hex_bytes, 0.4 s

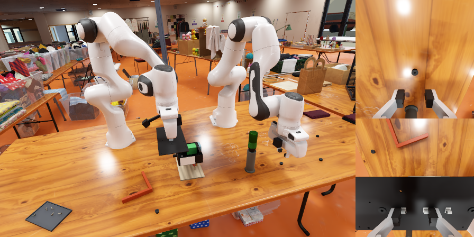R -64 419 728, -1 100 0, -14 0 99, 42. L 456 581 771, 0 100 0, 24 0 -97, 32. Camera 651, -3 43 90, 100 7 0

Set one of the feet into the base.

40E99982D8008008009A48008008008008008009C3
